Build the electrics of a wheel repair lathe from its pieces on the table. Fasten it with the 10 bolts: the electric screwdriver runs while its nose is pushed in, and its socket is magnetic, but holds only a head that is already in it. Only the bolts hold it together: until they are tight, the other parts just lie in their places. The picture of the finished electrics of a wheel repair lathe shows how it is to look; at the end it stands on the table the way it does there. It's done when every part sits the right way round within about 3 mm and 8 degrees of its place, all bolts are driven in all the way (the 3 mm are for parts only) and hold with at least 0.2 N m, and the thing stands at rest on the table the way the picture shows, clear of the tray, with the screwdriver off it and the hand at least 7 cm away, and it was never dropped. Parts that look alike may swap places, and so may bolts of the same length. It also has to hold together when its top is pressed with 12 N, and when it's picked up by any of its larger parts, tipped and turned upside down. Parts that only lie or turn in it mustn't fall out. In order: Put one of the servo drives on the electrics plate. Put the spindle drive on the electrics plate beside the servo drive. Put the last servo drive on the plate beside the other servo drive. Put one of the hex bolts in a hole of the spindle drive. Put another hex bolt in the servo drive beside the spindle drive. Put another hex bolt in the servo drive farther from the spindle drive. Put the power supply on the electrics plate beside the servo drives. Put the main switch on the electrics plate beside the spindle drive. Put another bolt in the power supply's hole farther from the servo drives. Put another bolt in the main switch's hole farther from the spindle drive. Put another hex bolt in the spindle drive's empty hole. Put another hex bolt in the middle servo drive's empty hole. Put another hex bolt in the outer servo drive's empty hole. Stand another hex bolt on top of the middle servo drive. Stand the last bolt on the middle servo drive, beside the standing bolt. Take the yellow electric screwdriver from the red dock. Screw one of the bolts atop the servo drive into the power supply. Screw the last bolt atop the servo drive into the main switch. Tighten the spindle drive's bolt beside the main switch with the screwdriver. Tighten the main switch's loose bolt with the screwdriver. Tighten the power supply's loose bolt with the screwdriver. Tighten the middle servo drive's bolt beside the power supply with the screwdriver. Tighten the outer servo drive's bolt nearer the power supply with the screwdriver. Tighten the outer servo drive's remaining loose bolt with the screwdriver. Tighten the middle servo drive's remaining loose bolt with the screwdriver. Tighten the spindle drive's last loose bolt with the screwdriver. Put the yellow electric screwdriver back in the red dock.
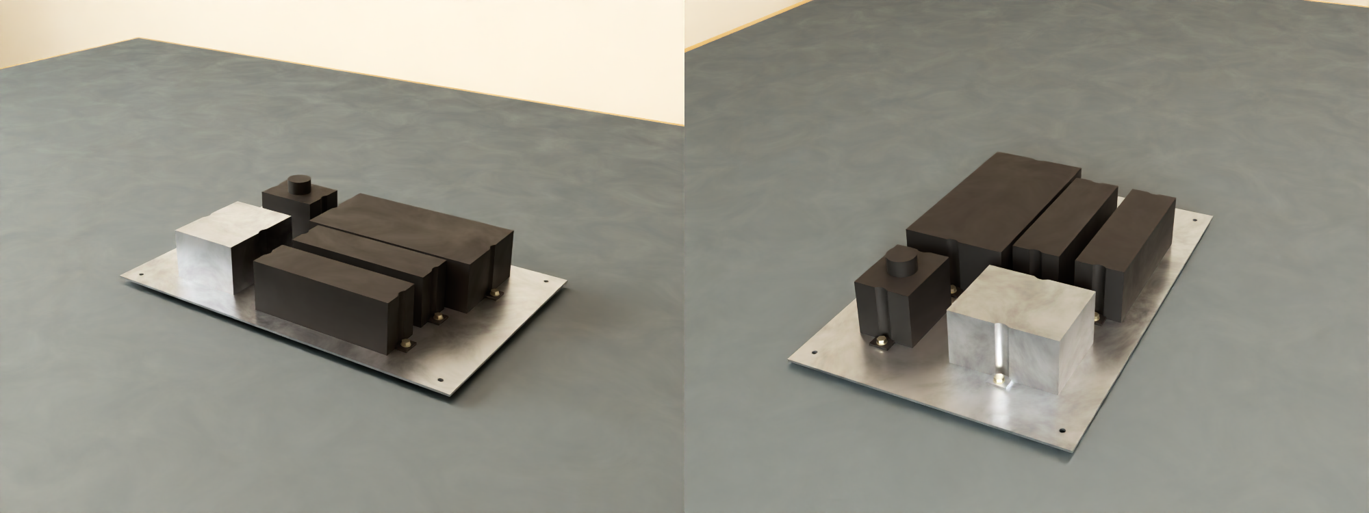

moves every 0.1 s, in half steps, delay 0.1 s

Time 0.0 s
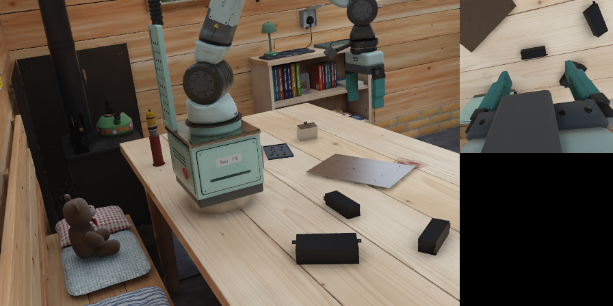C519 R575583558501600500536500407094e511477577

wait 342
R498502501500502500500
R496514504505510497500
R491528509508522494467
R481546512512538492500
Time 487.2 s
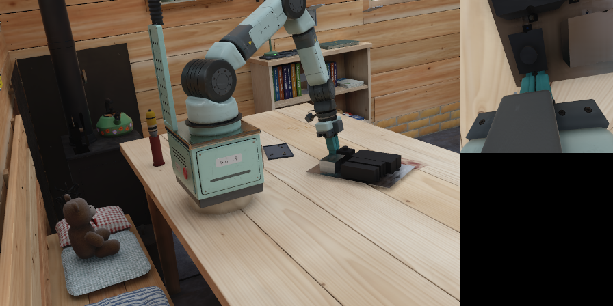C519 R573652651513598488432500426006e537520641

R500500500
hold
hold
hold
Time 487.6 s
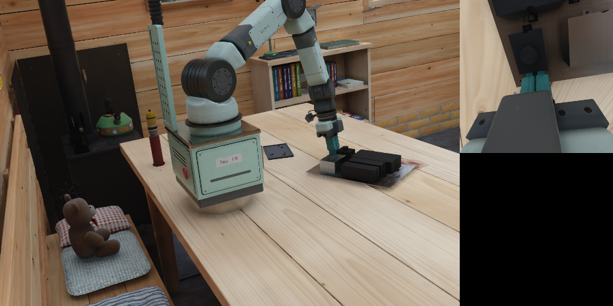C519 R573652651513598488432500426006e537520641

hold
hold
hold
hold
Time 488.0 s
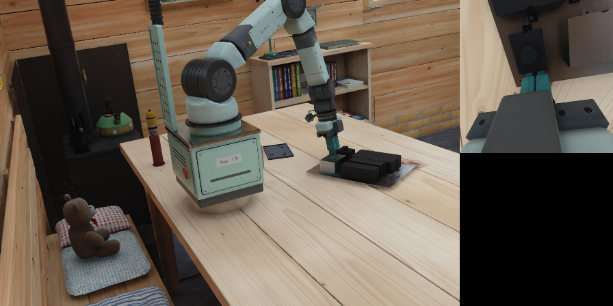C519 R573652651513598488432500426006e537520641

hold
hold
hold
hold
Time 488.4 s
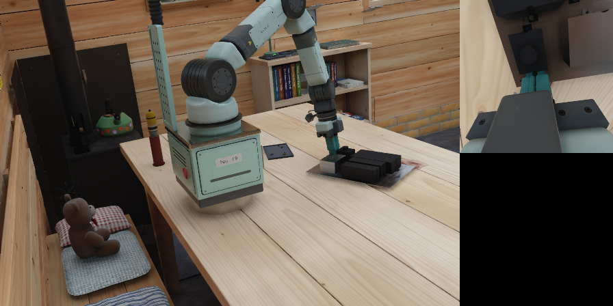C519 R573652651513598488432500426006e537520641

hold
hold
hold
R501500502
R502502504
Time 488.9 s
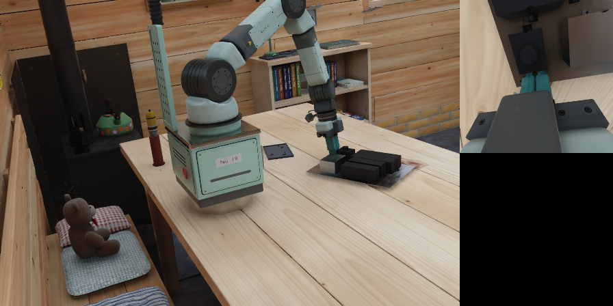C519 R573652651513598488432500426006e537520641

R499502503
R498502501
hold
R499502498
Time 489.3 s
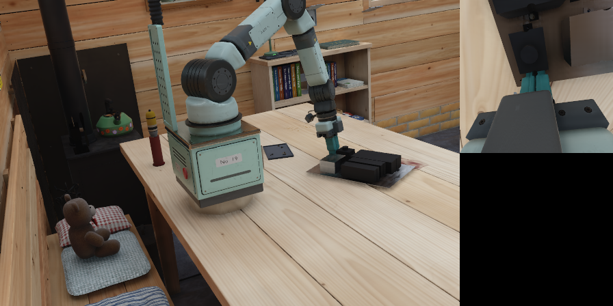C519 R573653652513598488432500426006e537520641

R499502498
R499502498
R501502497
R501502497
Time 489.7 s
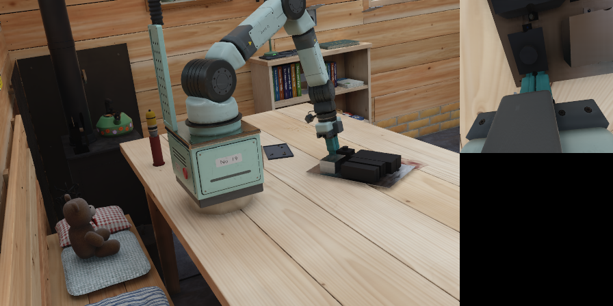C519 R572653651513598489432500426006e537520641

R501502497
R503502496
R504502498
hold
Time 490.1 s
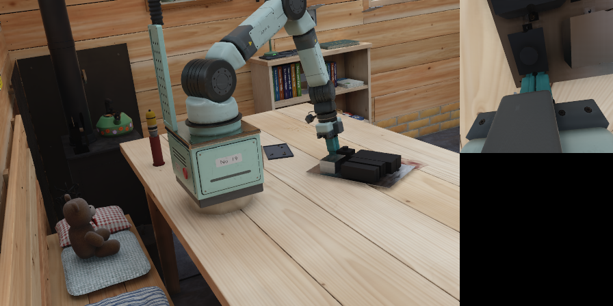C519 R573653651513599489433500426006e538521641

hold
R503502501
hold
R501500502
R500500500
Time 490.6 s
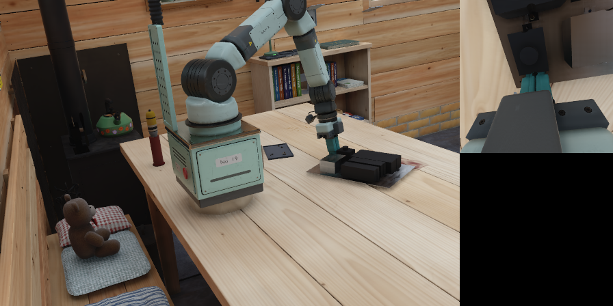C519 R573654651513599488432500426006e538521641

hold
R499502498
hold
hold
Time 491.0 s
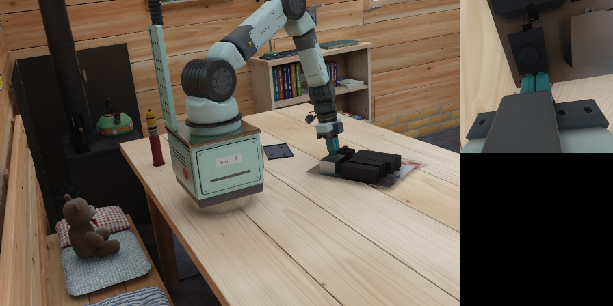C519 R573654651513598489432500426006e538521641

hold
Re472506534
hold
hold
